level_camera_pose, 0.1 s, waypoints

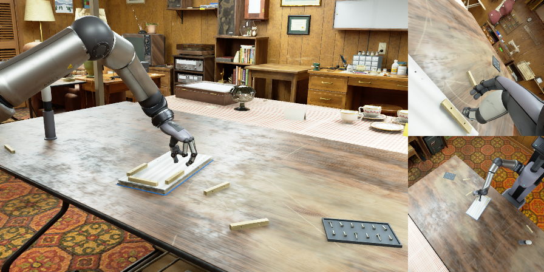R -56 368 1035, 0 100 0, 91 0 -41, 26, tips 13 20 104, 20 59 106, 6 59 106, -8 34 55. Base. Camera 438, 0 27 96, 100 -1 0
R486592509500600500591500459026t500500500i500500500m500500500r500500500 B500500500

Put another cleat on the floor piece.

R485592509499600500591500458027 B494531500
